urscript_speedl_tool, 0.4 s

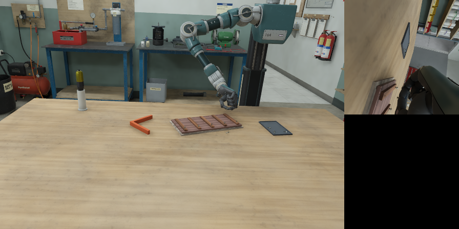R 301 473 1235, -32 50 -80, 93 0 -37, 0, tips 17 40 107, 19 52 108, 6 44 71, -10 40 63, -21 40 57. Base. Camera 527, 2 38 92, 100 -4 0

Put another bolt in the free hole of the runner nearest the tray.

speedl(in_tool([0.017, -0.003, 0.013, -0.02, -0.05, 0.00]), a=5)
rq_move(253)
set_thumb([0.000, 0.000, 0.000])
set_index([0.000, 0.000, 0.000])
set_middle([0.000, 0.000, 0.000])
set_ring([0.000, 0.000, 0.002])
set_little([0.000, 0.000, 0.000])
set_base([0.000, 0.000, 0.000])
